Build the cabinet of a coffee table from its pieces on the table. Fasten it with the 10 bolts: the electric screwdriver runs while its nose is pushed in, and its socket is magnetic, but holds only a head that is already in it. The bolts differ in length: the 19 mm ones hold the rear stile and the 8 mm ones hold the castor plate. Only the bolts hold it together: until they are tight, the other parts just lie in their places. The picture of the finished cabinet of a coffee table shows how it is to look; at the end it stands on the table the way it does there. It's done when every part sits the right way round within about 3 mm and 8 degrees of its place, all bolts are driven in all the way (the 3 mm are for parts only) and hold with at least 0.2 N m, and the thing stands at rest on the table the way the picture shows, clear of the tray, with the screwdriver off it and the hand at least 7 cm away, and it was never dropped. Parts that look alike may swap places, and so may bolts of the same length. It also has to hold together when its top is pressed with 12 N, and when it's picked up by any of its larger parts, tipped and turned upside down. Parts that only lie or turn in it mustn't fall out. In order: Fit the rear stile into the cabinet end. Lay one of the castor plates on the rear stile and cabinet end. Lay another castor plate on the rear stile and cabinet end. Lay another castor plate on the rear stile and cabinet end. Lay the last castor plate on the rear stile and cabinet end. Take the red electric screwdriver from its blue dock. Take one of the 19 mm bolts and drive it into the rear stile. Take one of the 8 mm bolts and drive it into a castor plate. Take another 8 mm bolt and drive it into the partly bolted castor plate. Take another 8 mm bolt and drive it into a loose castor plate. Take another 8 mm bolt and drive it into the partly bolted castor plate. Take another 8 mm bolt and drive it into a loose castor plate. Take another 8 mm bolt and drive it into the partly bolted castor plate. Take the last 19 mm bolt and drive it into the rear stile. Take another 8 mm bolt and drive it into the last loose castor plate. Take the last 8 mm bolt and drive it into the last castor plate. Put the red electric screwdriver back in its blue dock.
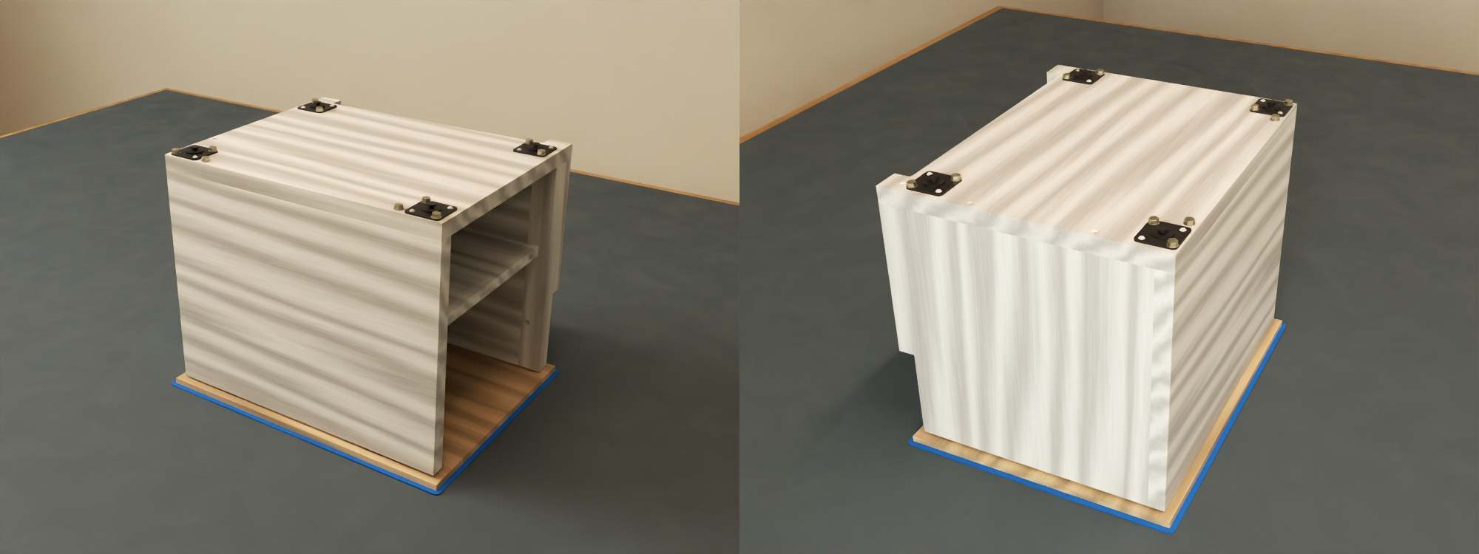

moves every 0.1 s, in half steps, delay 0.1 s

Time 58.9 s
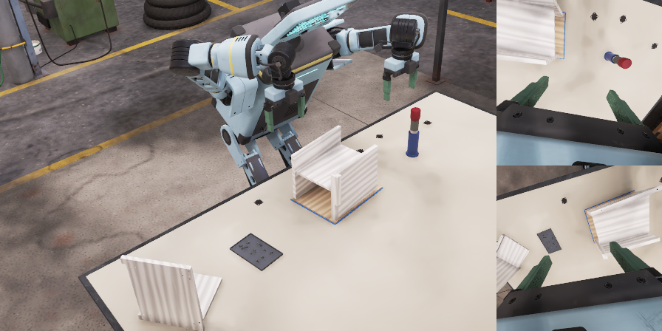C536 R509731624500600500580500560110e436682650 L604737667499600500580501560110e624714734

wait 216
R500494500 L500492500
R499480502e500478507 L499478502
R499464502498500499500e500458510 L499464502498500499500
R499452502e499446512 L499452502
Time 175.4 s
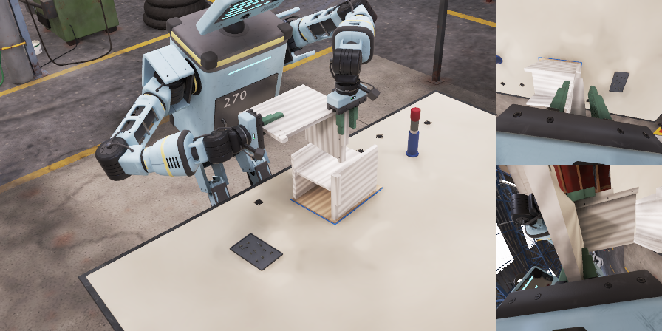C536 R505711600580500559500600500012e386724581 L552728602500600501420501440036e569670677

hold
L500502500
L500500500500500500482
hold
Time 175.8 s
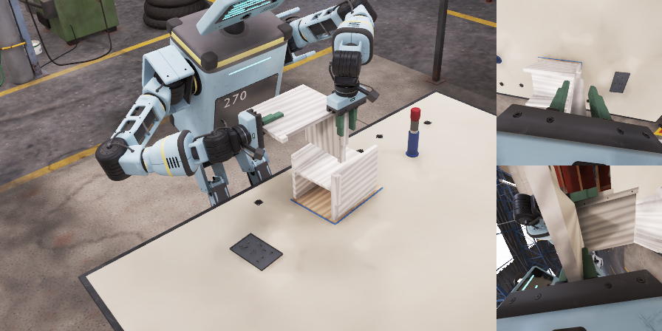C536 R505711600580500560500600500012e386724581 L551729602500600501420501440036e569670677

hold
hold
L500500500500500500490
L500500500500500500490
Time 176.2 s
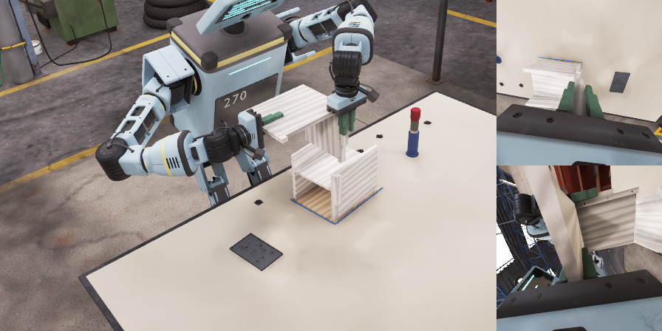C536 R505711600580500560500600500012e386724581 L551730602500600501420501440019e569670677

L500500500500500500490
hold
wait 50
R500498503500500500515
R500498503500500500506
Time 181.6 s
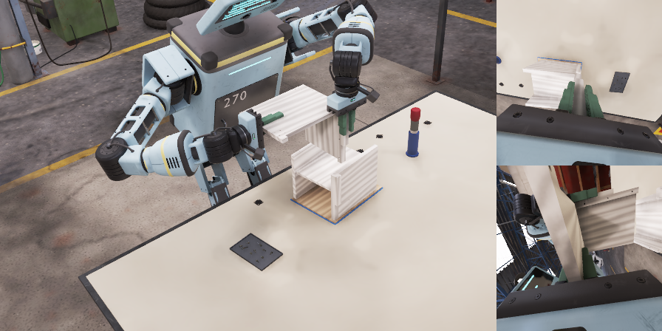C536 R505711600580500559500600500012e386724581 L551730602500600501420500440019e569670677

hold
L499496502
R500500500500498500518
hold
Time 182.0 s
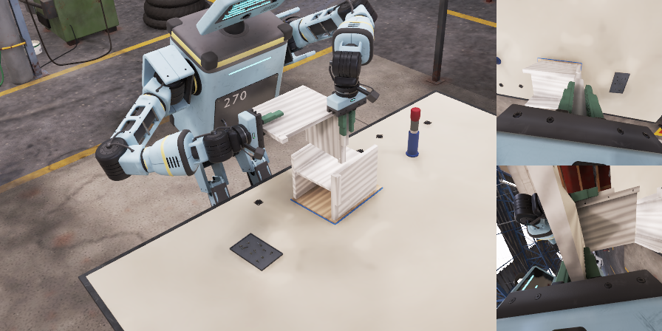C536 R505711600580500560500600500018e386724581 L551730602500600500420501440019e569670677

R500500500
hold
R495500496
R487500491
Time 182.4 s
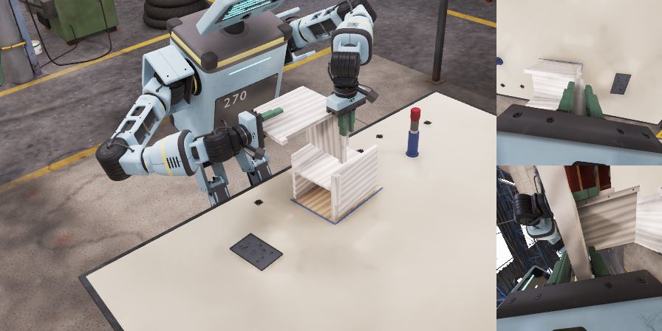C536 R505711600580501560500600500036e386724581 L551730602502600501420502440019e569669677

R472500480
R453500466
R438500455 L501496506
R428500450 L508498513
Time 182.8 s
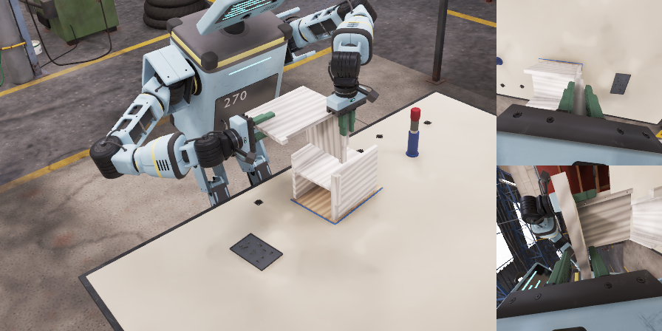C536 R497711594580501560500600500036e382723583 L552730602502600501420502440019e569669677

R435512463492500501500 L522502528
R457532488479500502500 L539506545501496506500
R476546512469498505500 L554506559501494506500
R492552529466496505500 L565508567502494504500
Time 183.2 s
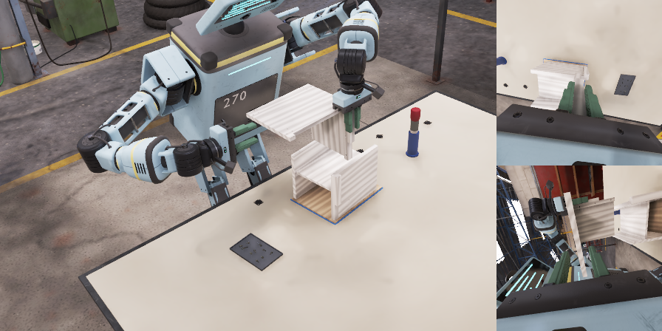C536 R485717589580510559498599486036e371719588 L560732611502600500421501438019e577669686

R497554532464496506500 L570508573502494504500
R498556530464494506500e492488504 L570506573e546504576
R498554530465494507500 L569506572501494506500
R496556529465492507500 L569510572502492504500
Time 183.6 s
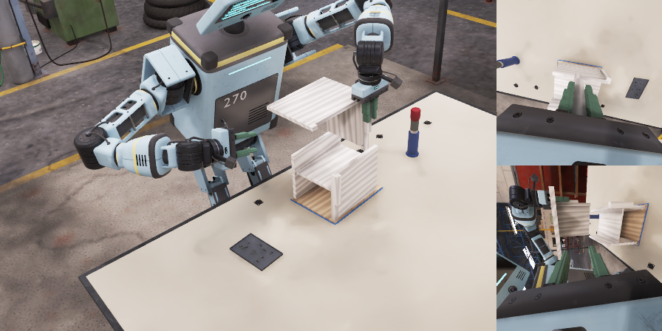C536 R485728595577527558496593463036e370718589 L574734626502600500423502436019e585669699

R495560531465490507500 L569512572504494505500
R495558531466490505500 L568512569504494505500
R494556533468490507500 L562524565502494504500e525520565
R494556533467488508500 L551544556
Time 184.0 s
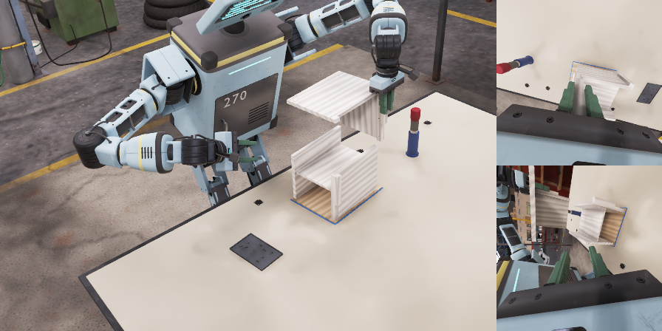C536 R483742602571547553496578437036e369717590 L591739643502600501426502432019e594674719

R493556530467488508503 L532564538501496506500
R494560528469486509500 L514588518
R494552525469484509496 L503590502e516554495
R493554527469484509500 L500594500
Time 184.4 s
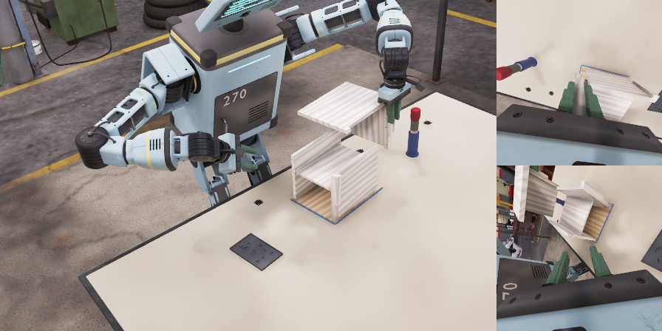C536 R482755609562563546499559419037e371719589 L596757648502600501428502431019e598683723

R497554525470484510500 L499590502
R500552520470482510500 L500576503
R504552515472480512500 L498562503
R505550511473480510500 L493544503e507532497
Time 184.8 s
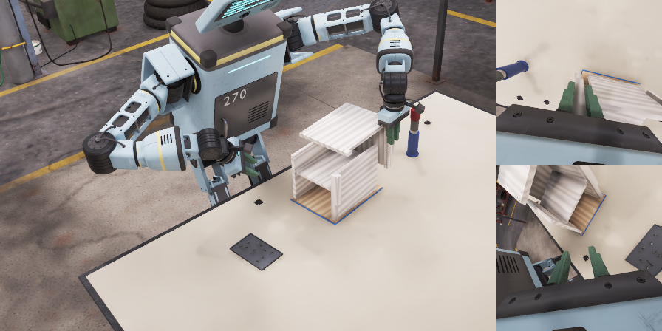C536 R482767614551577538508540409035e377723586 L596775649502600501428502431019e600692720

R506550512473480510500 L490530500
R507552515473480513503 L488524499
R508550516473478513500e555518483 L489518495
R506554519475478514500 L490522497
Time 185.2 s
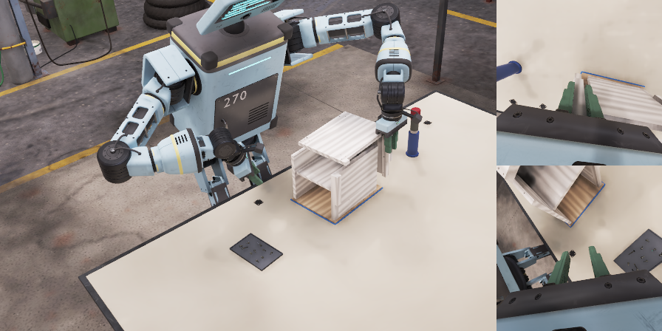C536 R483776616540587529519524405038e385727582 L594781648502600501428502431019e600695719

R504552522477478515496 L492514497
R500552530477476515500 L494506501
R497552535478476514500
R493552540479476515500
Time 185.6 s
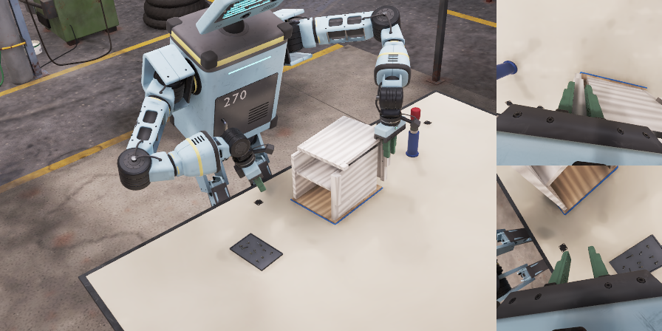C536 R484790623525595517536508407034e401735580 L593784648502600501428502431019e600697717

R487552542480476518500
R481550543481476519500e563528501
R475548541483476517500
R471548540484476518500
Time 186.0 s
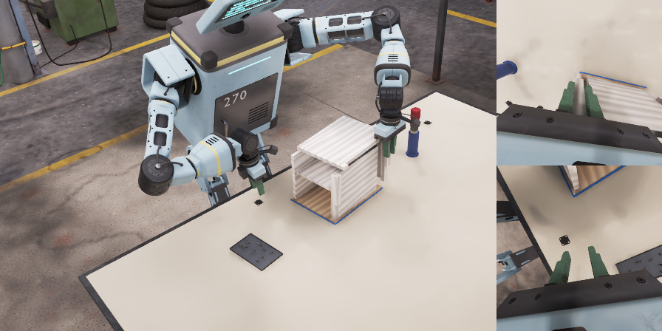C536 R481800631511599508550501414034e411740580 L593784648502600501428502431019e600697717

R471540536487480515500
R480526525490486510500
R488514513495492506500
hold
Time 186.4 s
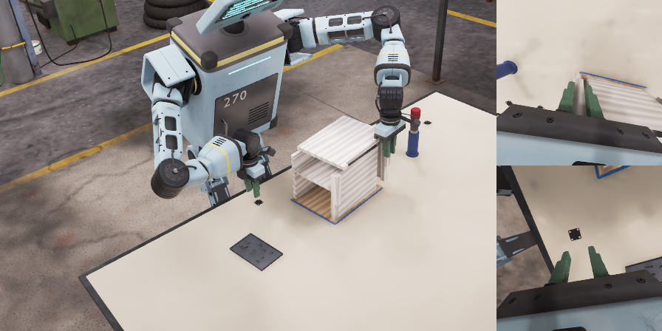C536 R475808638501600499562499422034e421746583 L593784648502600501428502431019e600697717

hold
hold
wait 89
L496500499
L490508497501500506500
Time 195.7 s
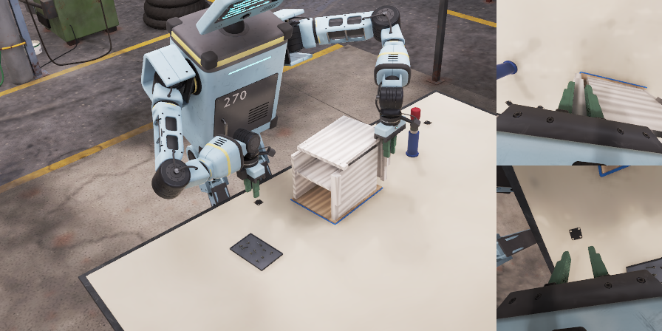C536 R475808638500600499562499422034e421746583 L593784648502600501428502431019e600697717

L484514495
L480514493501500508500
L480512493
L484508495
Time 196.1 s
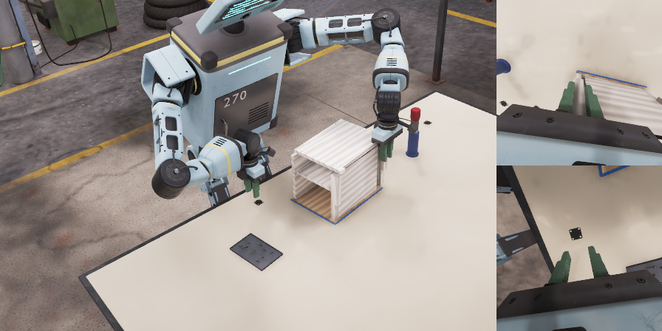C536 R475808638500600499562499422034e421746583 L590788646500600501428501431019e600699714

L487504498501502506500
L487502501
L490500500
L490500500
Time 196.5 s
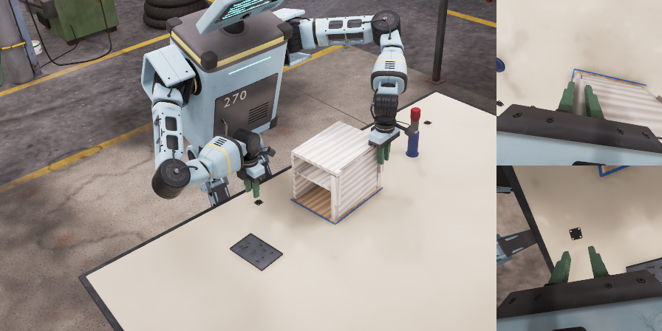C536 R475808638500600499562499422034e421746583 L588789646500600501427501432019e599699713

L492502501
L492504501
R497500500 L494506501
L494504501
